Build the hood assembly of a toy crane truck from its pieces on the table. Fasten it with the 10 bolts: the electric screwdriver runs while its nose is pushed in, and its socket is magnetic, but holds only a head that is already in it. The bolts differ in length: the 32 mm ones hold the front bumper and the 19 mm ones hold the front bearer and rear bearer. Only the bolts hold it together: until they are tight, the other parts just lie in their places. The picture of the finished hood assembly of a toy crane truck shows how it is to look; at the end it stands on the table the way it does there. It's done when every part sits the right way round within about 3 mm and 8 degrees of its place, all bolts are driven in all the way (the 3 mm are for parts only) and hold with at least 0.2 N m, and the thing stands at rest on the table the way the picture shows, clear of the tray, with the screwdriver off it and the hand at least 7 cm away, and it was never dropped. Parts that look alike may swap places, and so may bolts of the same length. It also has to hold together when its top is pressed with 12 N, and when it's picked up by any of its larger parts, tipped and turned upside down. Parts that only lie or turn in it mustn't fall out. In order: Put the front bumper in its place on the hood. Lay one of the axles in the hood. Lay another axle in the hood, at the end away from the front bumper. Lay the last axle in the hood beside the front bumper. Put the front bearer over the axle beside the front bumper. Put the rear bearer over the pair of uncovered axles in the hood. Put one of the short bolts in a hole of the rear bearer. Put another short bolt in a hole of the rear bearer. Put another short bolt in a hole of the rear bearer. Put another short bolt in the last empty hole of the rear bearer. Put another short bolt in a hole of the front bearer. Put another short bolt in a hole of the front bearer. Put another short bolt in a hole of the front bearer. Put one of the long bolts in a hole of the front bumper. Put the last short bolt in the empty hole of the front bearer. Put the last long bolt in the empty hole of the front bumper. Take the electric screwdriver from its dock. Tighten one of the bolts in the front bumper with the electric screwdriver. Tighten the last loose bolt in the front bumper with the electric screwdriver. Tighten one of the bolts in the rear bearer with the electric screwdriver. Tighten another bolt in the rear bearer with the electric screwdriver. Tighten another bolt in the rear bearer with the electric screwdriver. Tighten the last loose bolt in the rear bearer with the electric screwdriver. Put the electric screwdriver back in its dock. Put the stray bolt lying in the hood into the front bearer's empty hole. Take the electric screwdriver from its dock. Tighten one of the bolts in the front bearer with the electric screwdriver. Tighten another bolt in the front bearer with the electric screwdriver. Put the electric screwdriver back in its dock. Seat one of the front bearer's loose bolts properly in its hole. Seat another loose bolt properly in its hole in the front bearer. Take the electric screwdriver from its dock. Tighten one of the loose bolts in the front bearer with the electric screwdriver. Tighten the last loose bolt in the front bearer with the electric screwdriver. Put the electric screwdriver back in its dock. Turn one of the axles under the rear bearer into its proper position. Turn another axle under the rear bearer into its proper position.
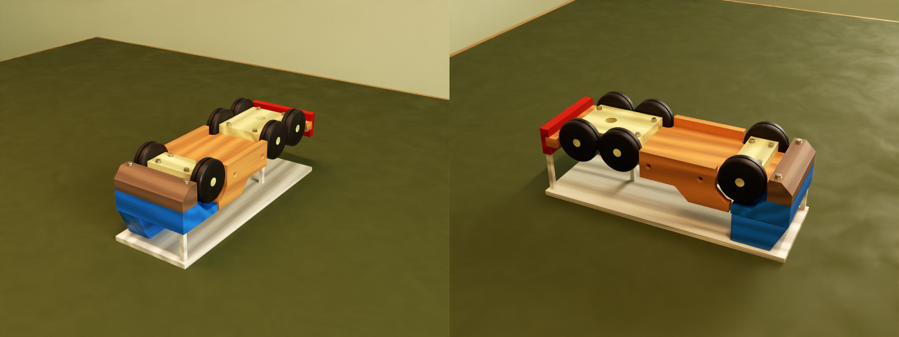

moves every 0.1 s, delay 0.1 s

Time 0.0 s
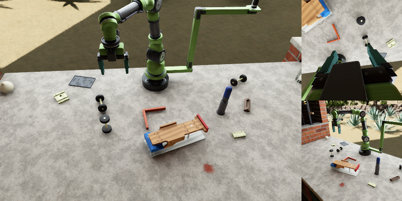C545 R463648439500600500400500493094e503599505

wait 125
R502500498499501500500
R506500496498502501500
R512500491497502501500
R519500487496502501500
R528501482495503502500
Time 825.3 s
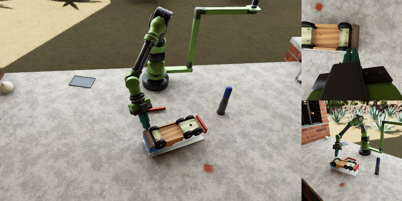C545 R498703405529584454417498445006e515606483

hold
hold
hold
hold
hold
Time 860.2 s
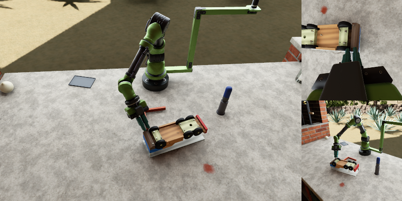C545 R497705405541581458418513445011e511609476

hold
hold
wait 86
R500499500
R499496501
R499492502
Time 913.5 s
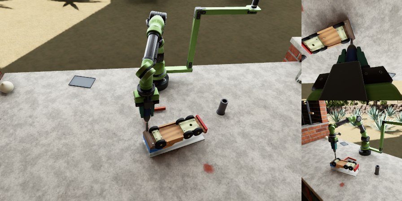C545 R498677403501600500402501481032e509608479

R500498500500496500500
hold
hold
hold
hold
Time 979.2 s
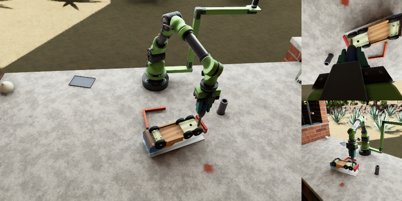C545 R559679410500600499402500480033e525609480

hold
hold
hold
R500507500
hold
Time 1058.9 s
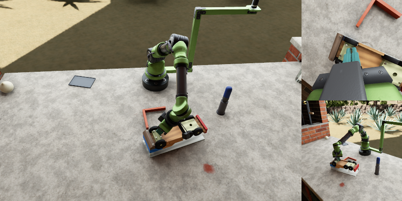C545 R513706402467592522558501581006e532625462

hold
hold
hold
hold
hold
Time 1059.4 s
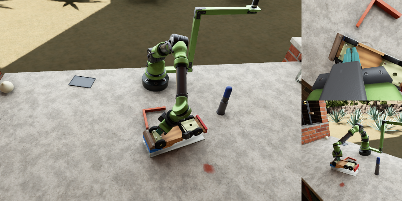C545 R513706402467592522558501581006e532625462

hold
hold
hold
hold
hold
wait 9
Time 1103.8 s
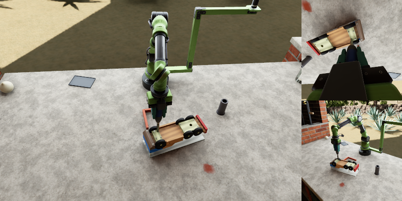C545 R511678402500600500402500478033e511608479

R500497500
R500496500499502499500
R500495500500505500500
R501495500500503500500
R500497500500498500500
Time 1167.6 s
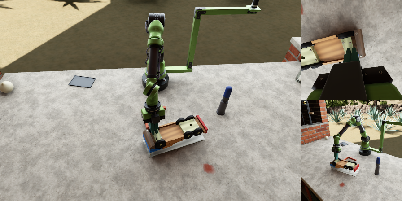C545 R506704399507598481404501471005e508609477

hold
hold
hold
hold
hold
hold
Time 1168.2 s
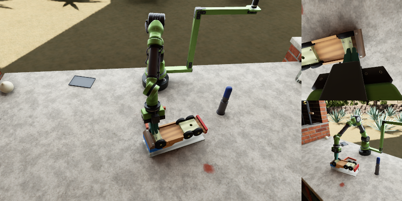C545 R506704399507598481404501471005e508609477

hold
hold
hold
hold
hold
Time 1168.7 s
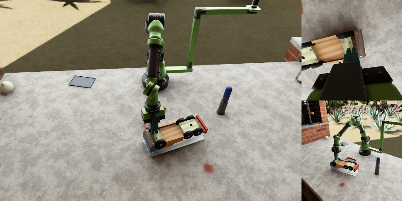C545 R506704399507598481404501470005e508609477

hold
hold
hold
hold
hold
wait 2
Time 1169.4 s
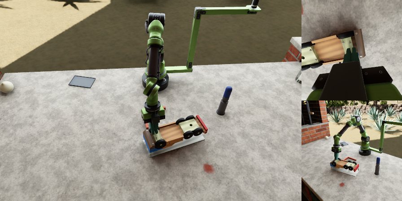C545 R506704399507598481404501471005e508609478

hold
hold
hold
hold
hold
hold
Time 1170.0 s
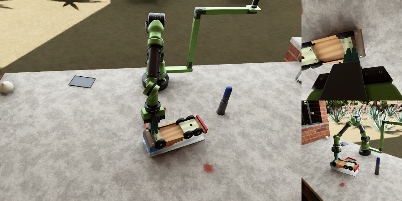C545 R506704399507598481404501471005e508609477

hold
hold
hold
hold
hold
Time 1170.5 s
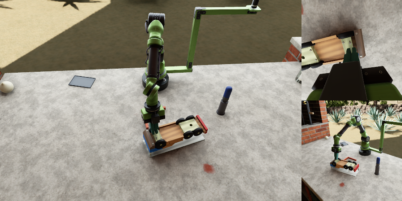C545 R506704399507598481404501471005e508609477

hold
hold
hold
hold
hold
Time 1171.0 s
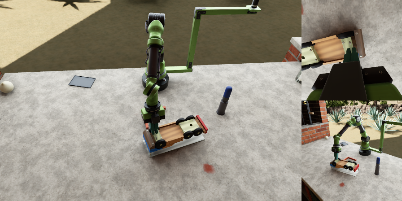C545 R506704399507598481404501471005e508609478

hold
hold
hold
hold
hold
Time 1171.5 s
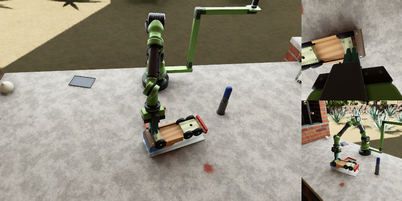C545 R506704399507598481404501470005e508609477

hold
hold
hold
hold
hold
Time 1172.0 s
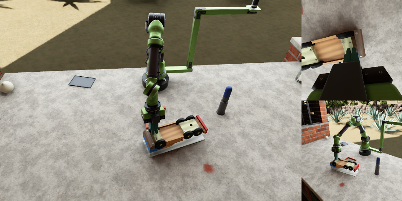C545 R506704399507598481404501471005e508609478

hold
hold
hold
hold
hold
hold
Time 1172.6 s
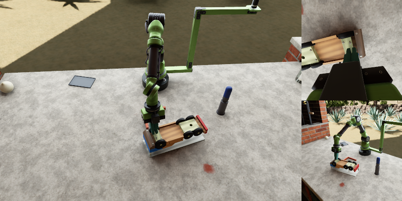C545 R506704399507598481404501471005e508609478

R499502500500500500514
R499502500500500500505
hold
hold
hold
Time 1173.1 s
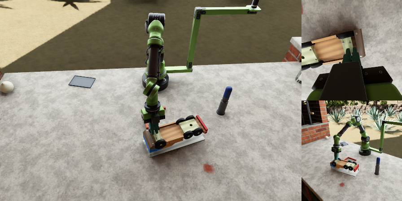C545 R506704399507598481404501471016e508609477

hold
R501499500501500501500
R500499500504499502500
R500500500507498502500
R500501501510498503500
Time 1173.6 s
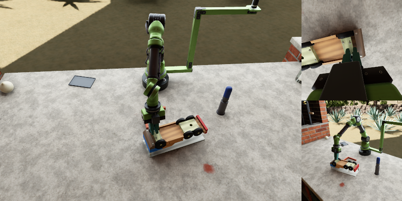C545 R506704399505599485405500470010e509610475

R501501501511498504500
R501500500510499503500
R500500500506499502500
hold
R500500500501500500500
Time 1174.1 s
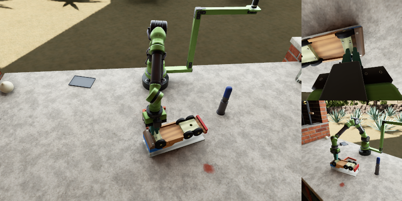C545 R506705400500600500406500467010e510614470

hold
hold
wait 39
R500501500
R500502500
R501502500
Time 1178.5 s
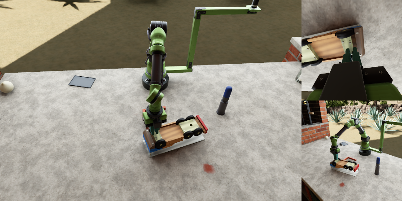C545 R506705400500600501405501467010e510614469

R501502500
R500503500
R500503500
R500503500
R500503500
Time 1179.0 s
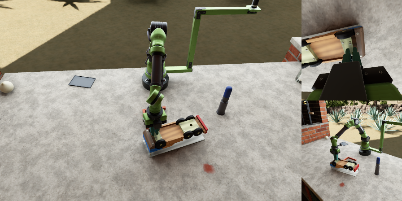C545 R506706399500600501405501467010e510614469

R500502500
hold
hold
hold
R500500500
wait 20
R500500500500500500490
hold
hold
hold
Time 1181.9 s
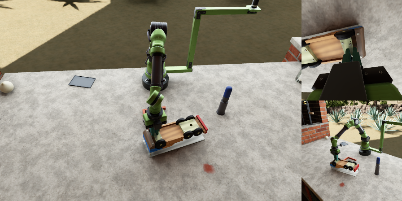C545 R507707400500600501405501467008e510614469

hold
hold
hold
hold
hold
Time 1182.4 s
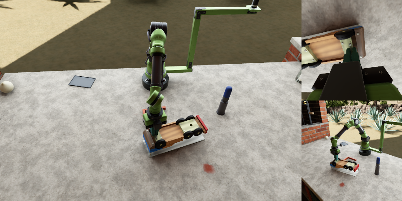C545 R506707400500600501405500467006e510614469

hold
hold
hold
hold
hold
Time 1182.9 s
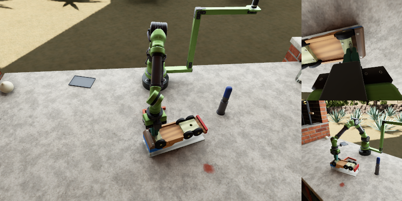C545 R506707400500600501405500467006e510614469

hold
hold
hold
hold
hold
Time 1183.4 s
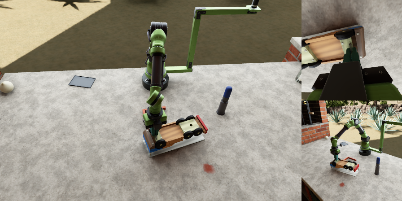C545 R507707400501600501405501467006e510615469

hold
hold
hold
hold
hold
hold
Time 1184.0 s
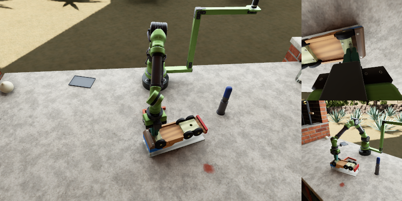C545 R507707400500600501405501467006e510615469

hold
hold
hold
hold
hold
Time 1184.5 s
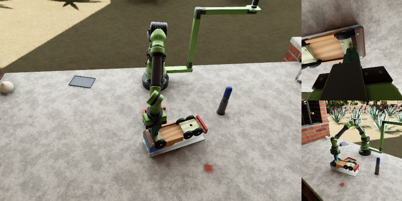C545 R506707400500600501405501467006e510615469

hold
hold
hold
hold
hold
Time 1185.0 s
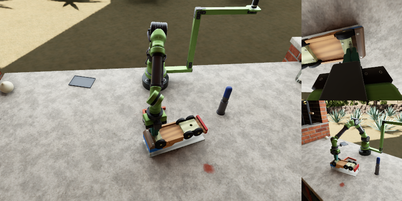C545 R507707400500600501405500467006e510615469

hold
hold
hold
hold
hold
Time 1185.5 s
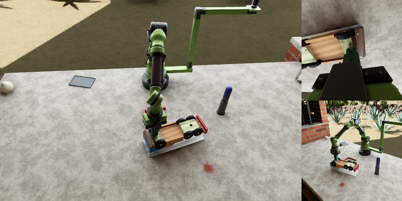C545 R507707400501600501405501468006e510615469

hold
hold
hold
hold
hold
hold
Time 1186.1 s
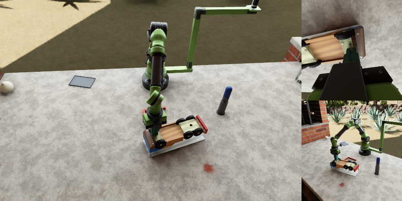C545 R507707400500600501405501467006e510615469

hold
hold
hold
hold
hold
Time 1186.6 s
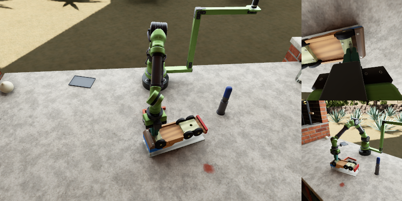C545 R507707400500600501405501467006e510615469

R500500500503500501500
R500501501507500503500
R499501501508500503500
R500501501508500503500
R500501501509500503500
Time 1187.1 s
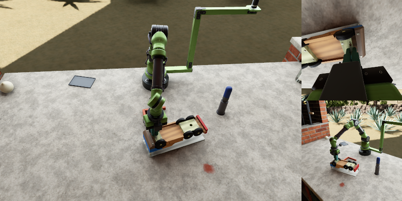C545 R506707400498600508405500468007e511617466

R500501501509500503500
R500501501509500502500
R500501501508500502500
R500501501506500501500
hold
